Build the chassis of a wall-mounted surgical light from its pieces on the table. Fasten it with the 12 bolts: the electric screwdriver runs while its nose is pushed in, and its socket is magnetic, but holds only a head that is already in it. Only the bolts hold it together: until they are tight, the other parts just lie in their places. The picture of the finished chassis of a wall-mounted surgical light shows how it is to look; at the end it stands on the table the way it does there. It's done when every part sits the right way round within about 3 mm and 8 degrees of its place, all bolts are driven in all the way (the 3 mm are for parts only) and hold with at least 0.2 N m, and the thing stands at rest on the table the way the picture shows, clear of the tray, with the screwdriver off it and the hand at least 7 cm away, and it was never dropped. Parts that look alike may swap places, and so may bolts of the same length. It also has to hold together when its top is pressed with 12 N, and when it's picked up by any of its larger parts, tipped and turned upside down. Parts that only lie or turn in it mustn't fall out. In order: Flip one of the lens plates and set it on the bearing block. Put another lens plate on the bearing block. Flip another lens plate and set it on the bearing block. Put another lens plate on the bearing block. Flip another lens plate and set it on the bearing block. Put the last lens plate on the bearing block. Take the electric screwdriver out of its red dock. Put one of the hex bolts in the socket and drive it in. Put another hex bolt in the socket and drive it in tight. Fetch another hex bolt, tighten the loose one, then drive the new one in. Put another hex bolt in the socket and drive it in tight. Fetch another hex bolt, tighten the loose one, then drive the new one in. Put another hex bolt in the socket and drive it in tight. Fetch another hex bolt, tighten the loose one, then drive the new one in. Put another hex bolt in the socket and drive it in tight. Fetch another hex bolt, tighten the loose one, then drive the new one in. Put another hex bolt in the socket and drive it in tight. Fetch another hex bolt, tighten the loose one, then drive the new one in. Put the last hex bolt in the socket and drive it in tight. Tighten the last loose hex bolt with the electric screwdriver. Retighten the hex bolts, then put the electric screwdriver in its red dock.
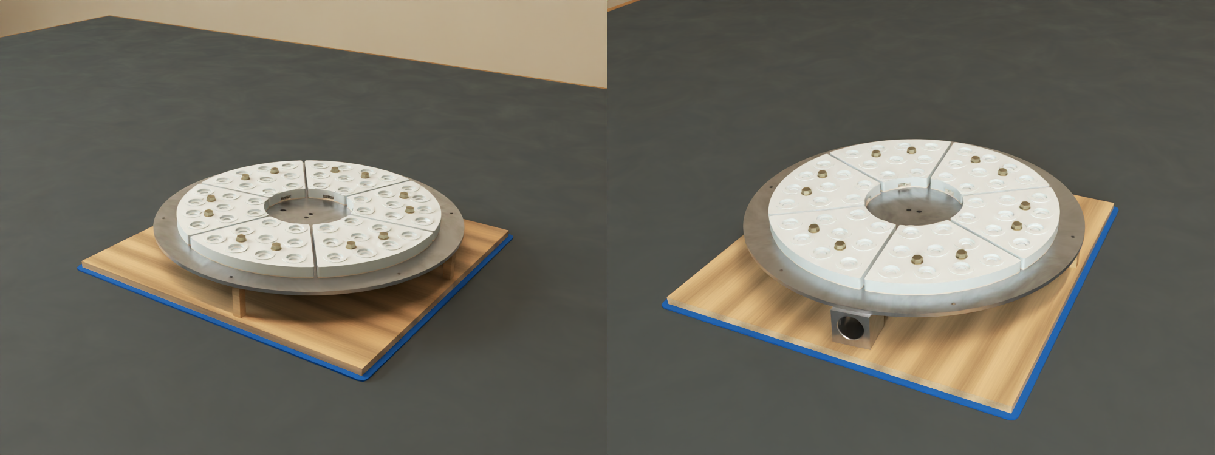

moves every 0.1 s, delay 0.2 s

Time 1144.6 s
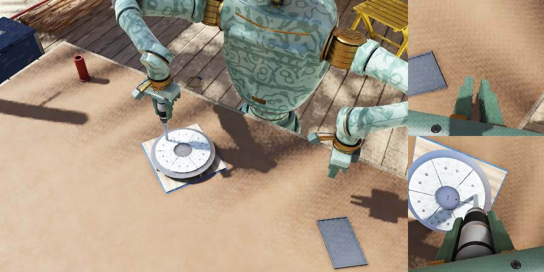C549 R467704452500600499414501551033e438643519 L592717402501600500540499592010e662663424

hold
R499504501
hold
R500505500
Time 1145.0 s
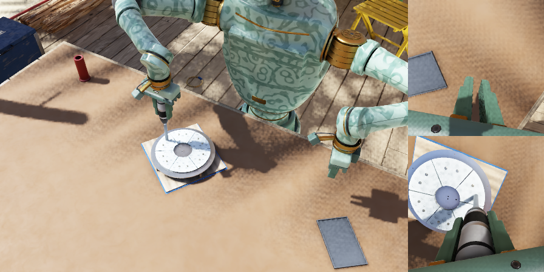C549 R467704452500600500414501551033e438643519 L592717402501600500540499592010e662663424

hold
R500503500
R500500501
R500498501
